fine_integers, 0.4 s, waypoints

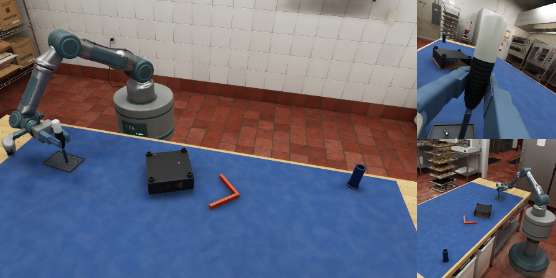R 632 -78 145, 33 94 -5, 94 -33 0, 26. Base. Camera 1429 695 884, -79 -17 -59, -23 97 3
63244,-7807,14518,-14916,-10576,-14230,2617,0,0,0

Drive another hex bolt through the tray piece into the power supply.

62281,-7214,14118,-14930,-10568,-14220,0,-13,-85,-1
